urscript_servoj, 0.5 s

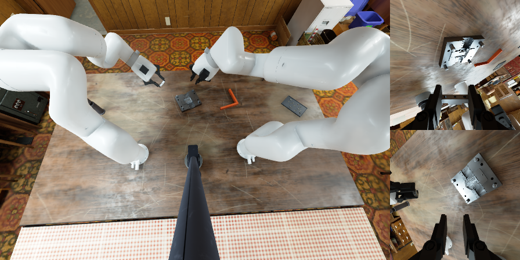R joints 30 -22 7 144 32 36 -146, 388 -33 252, 17 47 -86, -29 -81 -50, 24. L joints 32 7 -33 125 47 75 6, 455 182 171, -24 -66 -71, 58 -69 44, 37. Camera -104 -3 782, 36 -2 -93, -5 -100 0
servoj([0.5191, -0.3877, 0.1254, 2.5125, 0.5656, 0.6335, -2.5455]) # right
rq_move(187) # right
servoj([0.5658, 0.1250, -0.5824, 2.1886, 0.8137, 1.3170, 0.1127]) # left
rq_move(148) # left

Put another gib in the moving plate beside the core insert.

servoj([0.6537, 0.0955, -0.4716, 2.2451, 1.0659, 1.3155, 0.6701]) # left
rq_move(255) # left
